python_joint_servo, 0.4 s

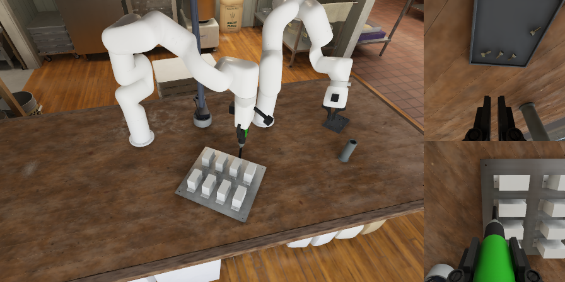R joints 41 8 17 110 -3 60 7, 341 103 980, 2 4 -100, 79 -61 0, 34. L joints -64 -8 -13 153 34 42 32, 199 636 848, 38 -12 -92, 66 73 18, 8. Camera 989 -172 1624, -68 16 -71, 22 98 0
right.servo_j([0.709, 0.132, 0.301, 1.922, -0.047, 1.048, 0.118])
right.gripper.move(0.034)
left.servo_j([-1.123, -0.146, -0.219, 2.675, 0.591, 0.727, 0.562])
left.gripper.move(0.008)

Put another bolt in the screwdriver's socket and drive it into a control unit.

right.servo_j([0.709, 0.132, 0.301, 1.919, -0.047, 1.052, 0.117])
right.gripper.move(0.000)
left.servo_j([-1.192, -0.033, -0.259, 2.559, 0.595, 0.648, 1.061])
left.gripper.move(0.009)
